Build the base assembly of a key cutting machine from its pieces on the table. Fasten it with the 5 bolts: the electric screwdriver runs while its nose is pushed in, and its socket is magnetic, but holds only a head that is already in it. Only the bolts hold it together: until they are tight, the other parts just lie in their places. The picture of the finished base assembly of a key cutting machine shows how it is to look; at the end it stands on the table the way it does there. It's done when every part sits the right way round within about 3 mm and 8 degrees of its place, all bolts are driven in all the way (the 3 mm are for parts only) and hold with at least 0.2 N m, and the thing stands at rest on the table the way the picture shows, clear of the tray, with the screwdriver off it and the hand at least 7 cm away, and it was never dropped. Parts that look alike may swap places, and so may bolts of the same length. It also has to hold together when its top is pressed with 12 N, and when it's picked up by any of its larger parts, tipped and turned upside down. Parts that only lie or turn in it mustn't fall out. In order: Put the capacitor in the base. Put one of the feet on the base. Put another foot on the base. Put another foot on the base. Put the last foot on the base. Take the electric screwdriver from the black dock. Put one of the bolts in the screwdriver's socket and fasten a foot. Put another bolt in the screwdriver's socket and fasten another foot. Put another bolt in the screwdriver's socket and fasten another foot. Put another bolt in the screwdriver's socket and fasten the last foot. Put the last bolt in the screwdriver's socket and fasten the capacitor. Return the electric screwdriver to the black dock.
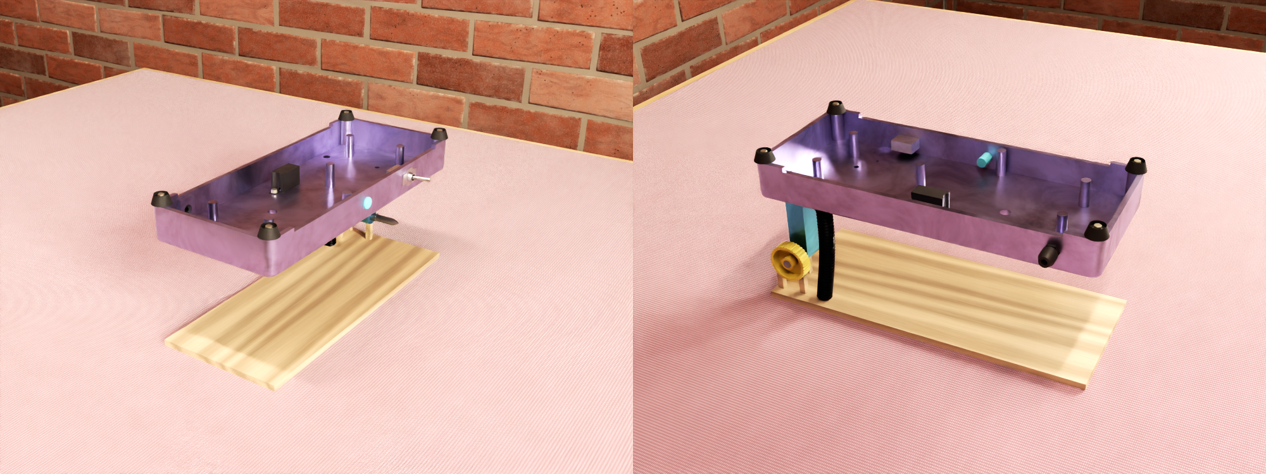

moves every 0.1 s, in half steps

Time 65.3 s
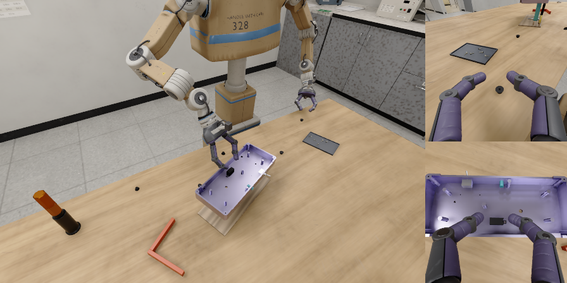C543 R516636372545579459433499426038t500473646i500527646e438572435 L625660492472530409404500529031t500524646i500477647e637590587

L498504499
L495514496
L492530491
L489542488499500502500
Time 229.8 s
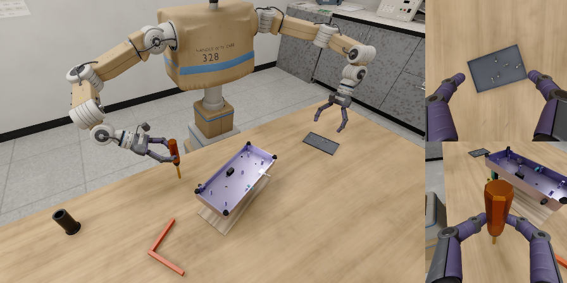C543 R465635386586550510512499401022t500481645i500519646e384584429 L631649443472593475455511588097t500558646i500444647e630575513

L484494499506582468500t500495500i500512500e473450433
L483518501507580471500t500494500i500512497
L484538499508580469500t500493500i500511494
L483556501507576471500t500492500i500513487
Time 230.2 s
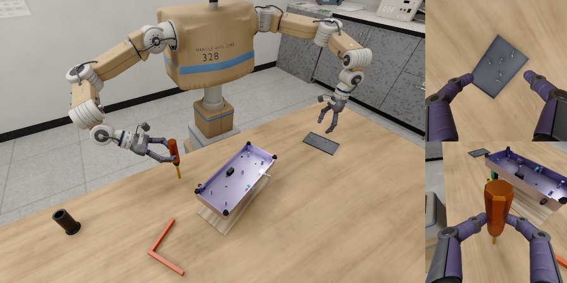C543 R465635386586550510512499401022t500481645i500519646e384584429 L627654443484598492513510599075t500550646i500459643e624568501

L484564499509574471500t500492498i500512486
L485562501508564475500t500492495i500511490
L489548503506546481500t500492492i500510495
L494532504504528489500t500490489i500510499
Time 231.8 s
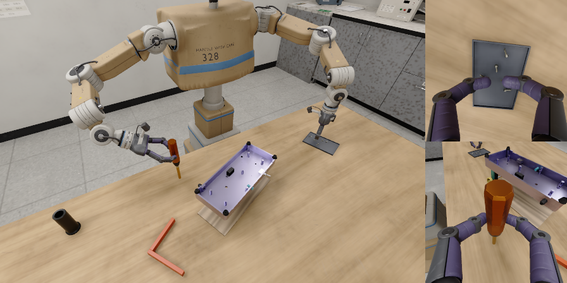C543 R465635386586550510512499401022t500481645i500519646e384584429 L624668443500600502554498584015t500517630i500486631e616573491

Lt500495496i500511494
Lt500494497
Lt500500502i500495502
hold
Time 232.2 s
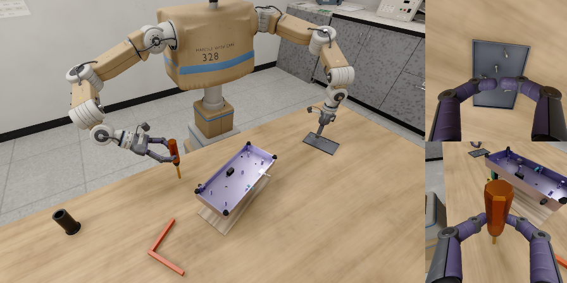C543 R465635386586550510512499401022t500481645i500519646e384584429 L624668443500600502554498584005t500513628i500492628e616573491

hold
hold
hold
hold
hold
hold
hold
hold
hold
hold
hold
hold
hold
Ri500461477
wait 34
L499500504
L499508504
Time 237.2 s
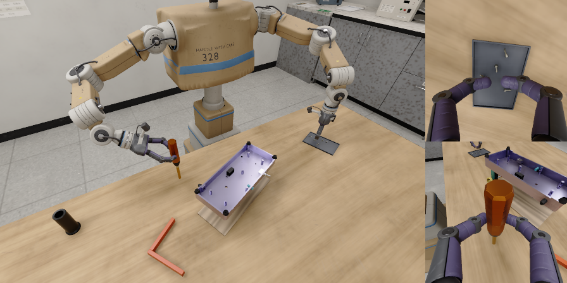C543 R465635386586550510512499401022t500481645i500519646e384584429 L624668443500600502554498584012t500515630i500486630e616574491

L499520504500496500500
L501528504
L501528504498496499500
L501524504
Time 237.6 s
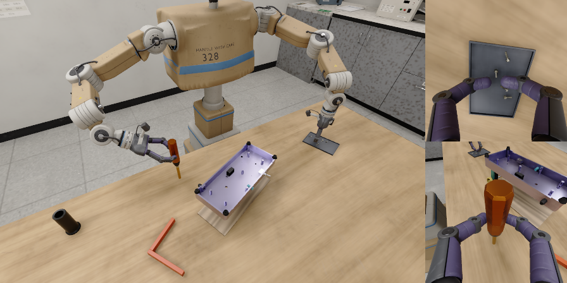C543 R465635386586550510512499401022t500481645i500519646e384584429 L624673443500600502552498585012t500515630i500486630e614577490

L501516504
hold
hold
hold
hold
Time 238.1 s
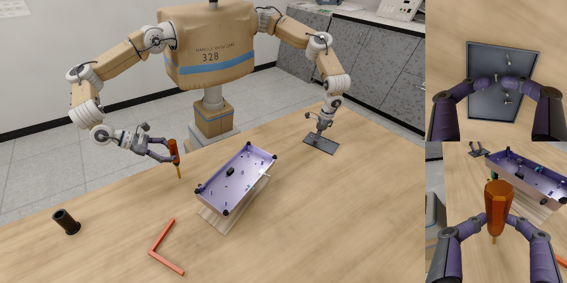C543 R465635386586550510512499401022t500481645i500519646e384584429 L624676443500600502552499585012t500515630i500486630e614579490

hold
hold
hold
L499498504
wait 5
L501502504
L501508503501502498500
L501508504
L499504504
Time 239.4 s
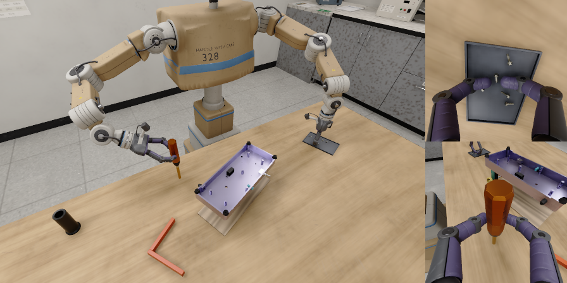C543 R465635386586550510512499401022t500481645i500519646e384584429 L624677443501600502553498585012t500514630i500486630e613580489

hold
hold
L498500506t500501501
Li500499501
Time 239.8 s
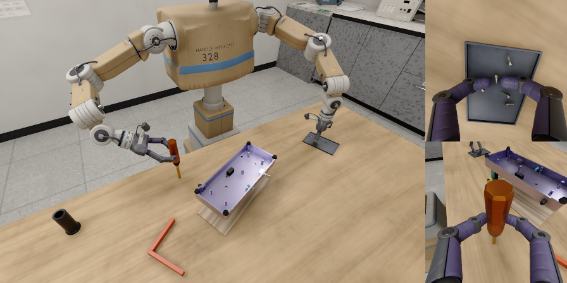C543 R465635386586550510512499401022t500481645i500519646e384584429 L624677443501600502553498585012t500514630i500486630e613580489

hold
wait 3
Lt500501501e489512494
Li500499502
Lt500500501i500500501
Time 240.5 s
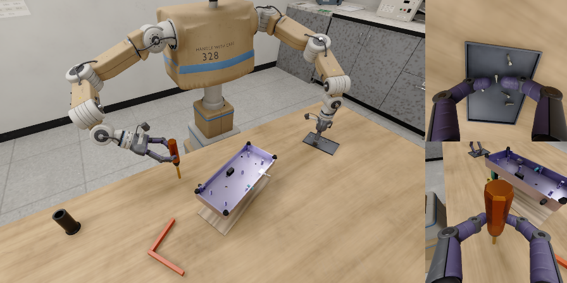C543 R465635386586550510512499401022t500481645i500519646e384584429 L624677443501600502553498585013t500515630i500486630e612581489

L501500504501502503500t500498499i500504498
Lt500496498i500507497
L499498504t500495497i500508496
Lt500496498
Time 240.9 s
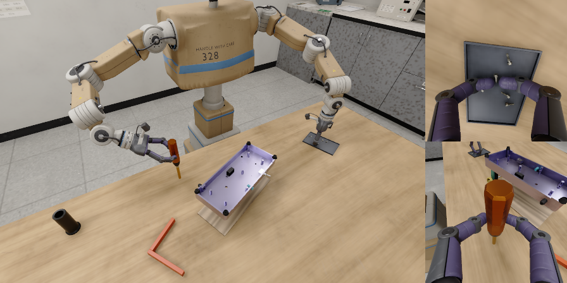C543 R465635386586550510512499401022t500481645i500519646e385584429 L624677443500600503553498584004t500511628i500491628e611581488

L498498506t500502502i500496503
L499496504t500503503
hold
hold
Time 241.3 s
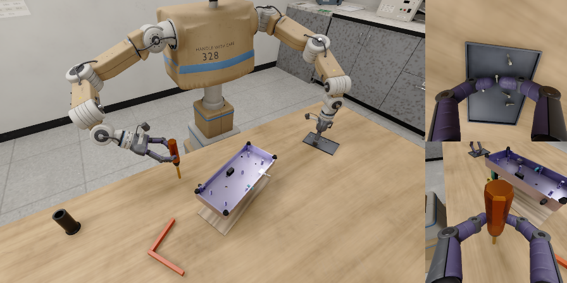C543 R465635386586550510512499401022t500481645i500519646e384584429 L624677443500600503553498585008t500512630i500488630e611581488

hold
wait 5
L501500504498500499500
Lt500501501
hold
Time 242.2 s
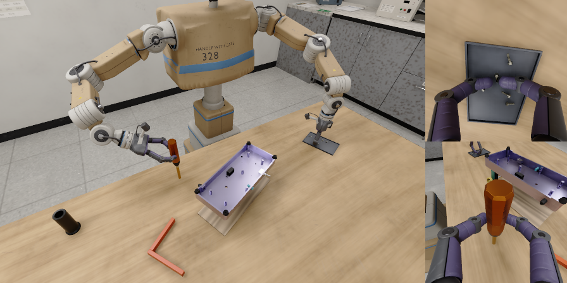C543 R465635386586550510512499401022t500481645i500519646e384584429 L624677443500600502553498585008t500512630i500488631e612581489

L499498504t500499501i500500501
Lt500498499i500502499
Lt500496498i500505497
Lt500495497i500508496
hold
Lt500497499i500505498
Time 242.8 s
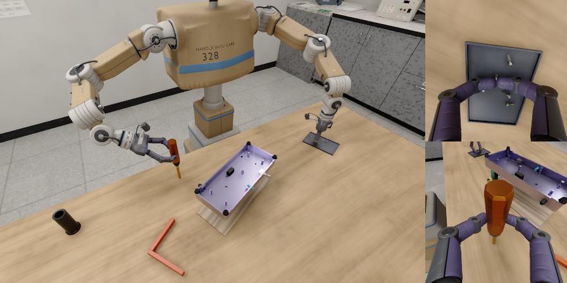C543 R465635386586550510512499401022t500481645i500519646e384584429 L624677443500600502553498585000t500508628i500493628e612581489

Lt500503502i500496503
Lt500503503
Lt500503502
hold
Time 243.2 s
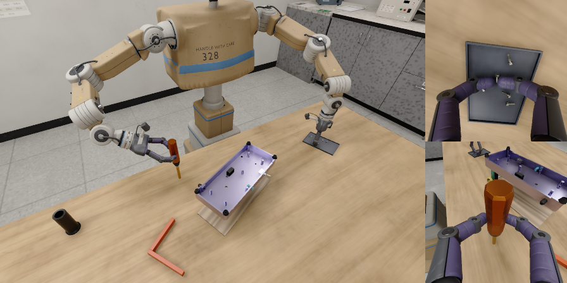C543 R465635386586550510512499401022t500481645i500519646e384584429 L624677443500600502553498585004t500511630i500490630e612581489

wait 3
Lt500495500i500505500
hold
hold
Lt500500499i500501499
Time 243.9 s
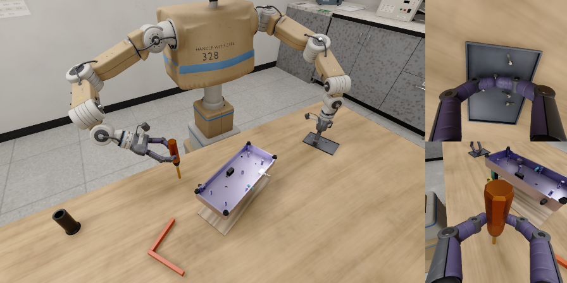C543 R465635386586550510512499401022t500481645i500519646e384584429 L624677443500600502553498585000t500507630i500493631e612581489

Lt500498498i500504497
Li500505497
Lt500497498
Li500506497
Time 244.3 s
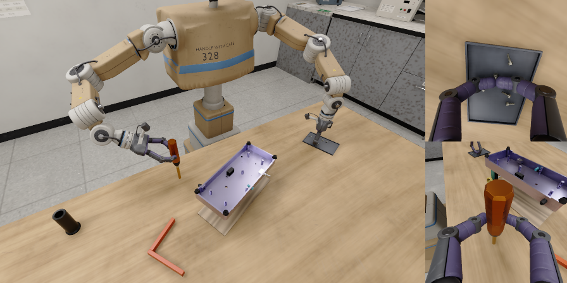C543 R465635386586550510512499401022t500481645i500519646e384584429 L624677443500600502553498585000t500507629i500493630e612581489

Lt500496498
Li500507496
hold
Le491512495
hold
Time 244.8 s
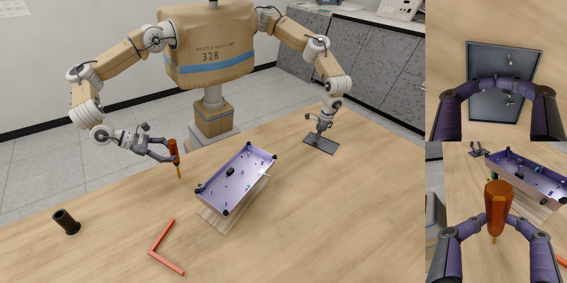C543 R465635386586550510512499401022t500481645i500519646e384584429 L624677443500600502553498585000t500507630i500493630e611581489

hold
L499496504
L499492504500498500500
L501490504
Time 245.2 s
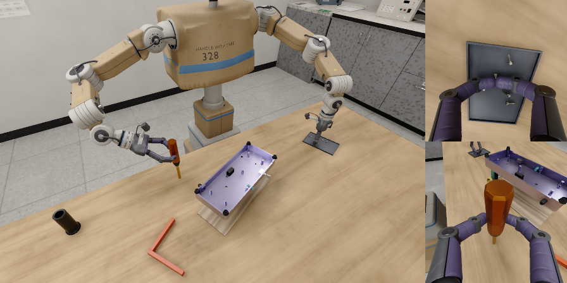C543 R465635386586550510512499401022t500481645i500519646e385584429 L624676443500600502553498585000t500507629i500493630e611582489

L501488504t500496497
L499488504
L499488504
hold
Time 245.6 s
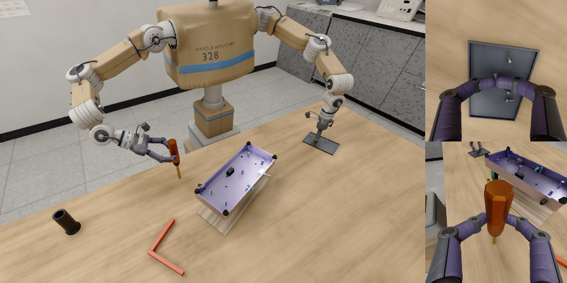C543 R465635386586550510512499401022t500481645i500519646e385584429 L624674443500600502553498585000t500507629i500493630e612581490

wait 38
Lt500496498
hold
hold
hold
hold
R502494507 L499496504
R510490514 L498492506500498500500
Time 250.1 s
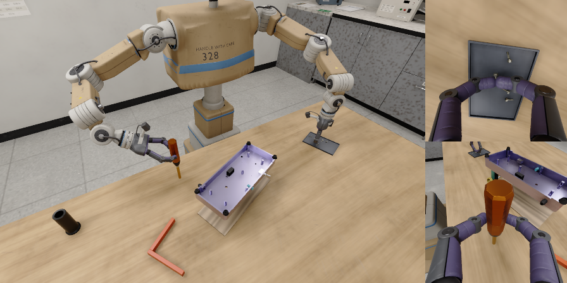C543 R465635386586550510512499401022t500481645i500519646e384584429 L624674443500600502553498585000t500507630i500493630e612581490

R522486522500498500500 L496484505500496500500
R543480537503496499500 L489478507501486503500
R560474549503494499500 L480476510501476504500
R573468559503492497500 L474474510502470507500
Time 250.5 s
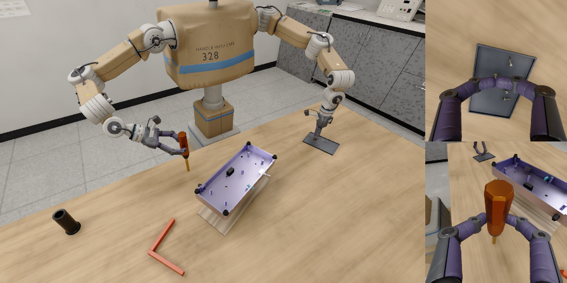C543 R475632393586550513515500401022t500481645i500519646e384586430 L621670444498600502542499591000t500507630i500493630e615579492

R580464566503492497500 L469474511503466509500e511484506
R583464569505492497500 L465474512503460511500e511480506
R582464571505492497500 L464476514502458513500e513480511
R581460568503492497500 L465476512502460513500
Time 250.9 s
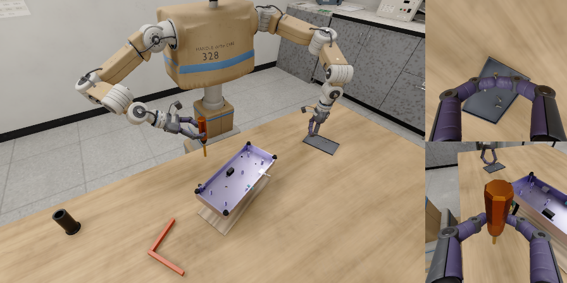C543 R492625407585548520521503402022t500481645i500519646e389592429 L615665445490599502516499599000t500507630i500493630e618575494

R582464566503492497500 L464482514501462515500e515494518
R586462559505492497500 L465482512499464516500
R589464550505492497500 L469484511499468516500e518494523
R591466536503492497500 L470486509497470516500
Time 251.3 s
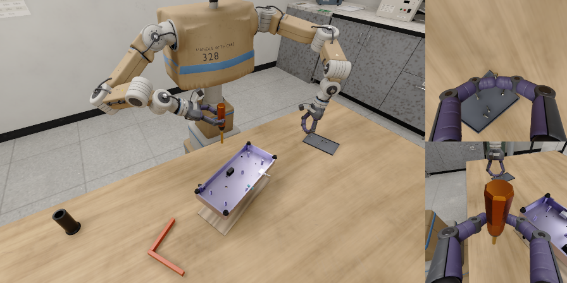C543 R510618418585546526526506404022t500481645i500519646e401600422 L608662447479598498491500600000t500507630i500493630e622574499

R591468523503492497500 L472486508497474516500
R598466515505492497500 L473486506497476516500
R604466510505492497500 L475488507497478516500
R601468505503492497500 L477490505496478513500
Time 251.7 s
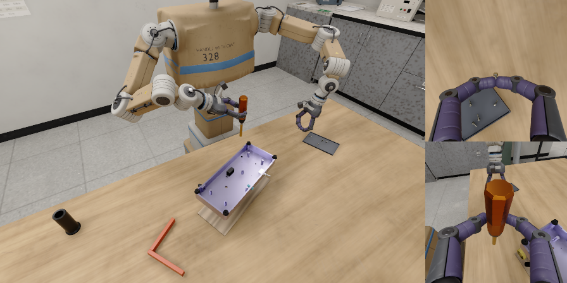C543 R531612421584543533533508406022t500481645i500519646e422604413 L602660447470595492473500596000t500507630i500493630e625576505

R603466506503492497500 L477490505496480513500
R603466506503494497500 L480490504494482513500
R603468506503494499500 L480490504494482513500
R601470505503494499500 L480490504494482513500
